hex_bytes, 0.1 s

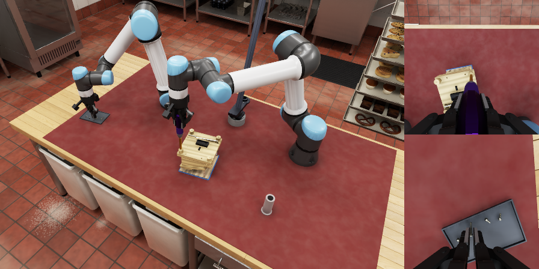R -607 1100 1290, 1 100 0, -72 0 70, 6. L -83 832 932, -1 100 0, -85 -1 52, 30. Camera 1143, 1 70 72, 100 -2 0

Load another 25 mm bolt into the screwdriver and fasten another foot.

800800800800800800E7F800800800800800800C31
